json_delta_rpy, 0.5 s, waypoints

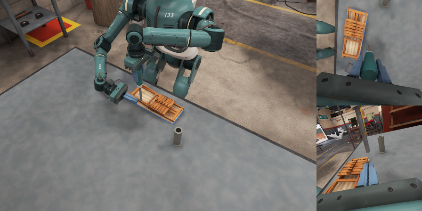R 490 104 867, -18 97 -18, 98 19 0, 2. L 489 142 1053, -1 1 -100, 100 1 -1, 34. Base. Camera 1038 621 1704, -53 -37 -76, -57 82 0

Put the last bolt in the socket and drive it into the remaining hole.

{"right": {"position": {"x": 1.7, "y": 14.8, "z": 2.5}, "rotation": {"roll": 0.2, "pitch": -0.2, "yaw": -0.2}, "grip": 0.00}, "left": {"position": {"x": 0.9, "y": -3.0, "z": -0.3}, "rotation": {"roll": -0.2, "pitch": -0.3, "yaw": 0.5}, "grip": 0.00}, "base": {"forward": -0.6, "left": -0.3, "turn_left": 0.0}}
